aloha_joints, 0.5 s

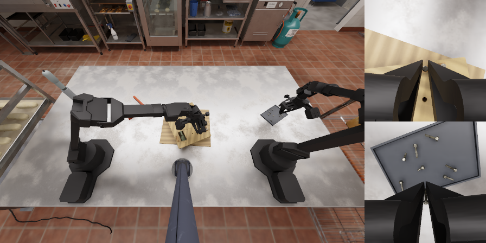R joints -24 -6 131 0 55 -41, 309 -583 819, 0 0 -100, 29 -96 0, 2. L joints 74 36 73 4 40 -6, 226 -123 826, 11 -52 -85, -98 -21 0, 6. Head 0 60. Camera -93 0 1412, 50 0 -87, 0 -100 0
[1.285, 0.630, 1.268, 0.061, 0.690, -0.108, 0.09, -0.426, -0.111, 2.284, -0.003, 0.968, -0.724, 0.03, 0.001, 1.046]

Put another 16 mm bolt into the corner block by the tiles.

[1.285, 0.638, 1.270, 0.061, 0.680, -0.108, 0.00, -0.426, -0.111, 2.284, -0.003, 0.968, -0.724, 0.00, 0.001, 1.046]
